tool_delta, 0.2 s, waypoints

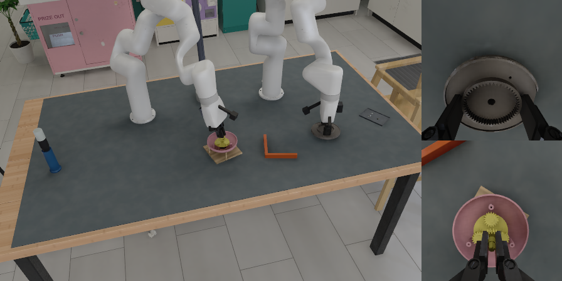R -15 977 1172, 24 96 -15, -51 -1 -86, 9. L 452 1050 1264, 3 100 -7, 13 7 99, 75. Camera 1082, -4 66 75, 100 6 0

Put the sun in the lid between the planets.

R500500504501500488496 L500500499500501500491
